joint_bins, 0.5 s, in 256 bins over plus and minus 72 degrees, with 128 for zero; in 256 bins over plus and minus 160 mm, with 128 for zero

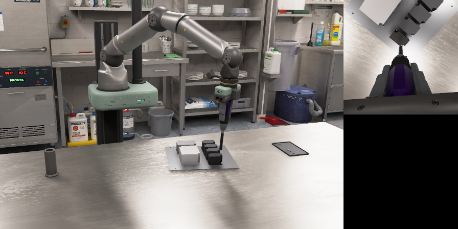R joints -26 56 7 60 -6 68 0, 620 322 209, -5 -3 -100, -52 85 0, 31. Torso joints 583. Base. Camera 1755 -285 595, -90 31 -29, 32 95 2

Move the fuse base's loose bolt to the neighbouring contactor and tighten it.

126 143 128 98 128 147 128 48 128 128 128 128
